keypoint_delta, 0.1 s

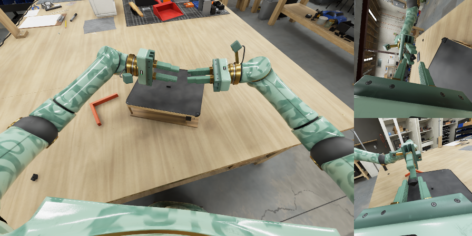R 48 314 375, -99 15 8, 8 0 100, 26. L -8 309 380, 98 17 -9, -17 98 1, 32. Base. Camera 1278, 0 84 55, 100 0 0

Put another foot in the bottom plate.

R500500500501500505500500496 L509503500 B500500500
